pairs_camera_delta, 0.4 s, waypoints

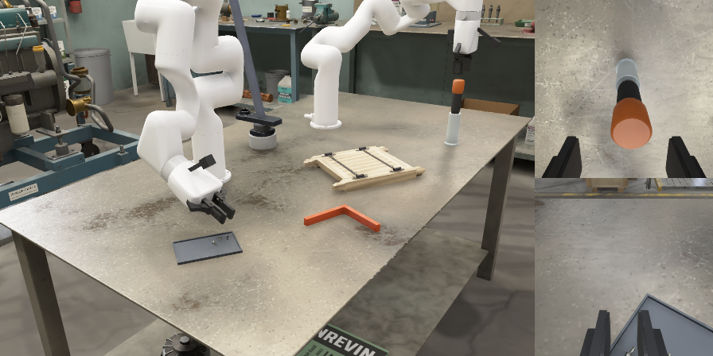R -108 78 1164, 72 60 -35, -62 33 -71, 20. L 648 -371 1636, 3 92 39, -64 32 -70, 62. Camera 596, -3 -92 -39

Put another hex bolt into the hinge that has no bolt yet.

R: position x=-31 y=+30 z=-12 rotation rx=+0.3 ry=+6.5 rz=+2.8
